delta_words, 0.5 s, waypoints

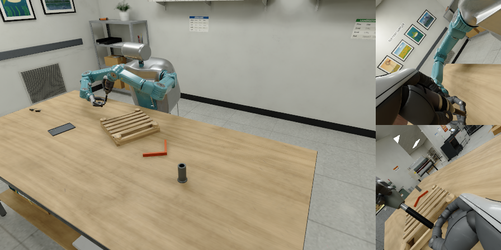R -600 652 1511, 99 16 1, -3 21 -98, 0, tips 18 40 106, 19 53 108, 7 45 63. L -563 543 1488, -33 94 12, 63 31 -72, 25, tips 18 -27 123, 23 -67 125, 5 -68 123. Base. Camera 761, -1 49 87, 100 2 0

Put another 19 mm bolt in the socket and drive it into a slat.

R up 1 tipaway 0t501505498i501496498m500500500 L right 6 up 17 near 4 tipnear 1 cw 1 close 15t500470488i498517494m500516492
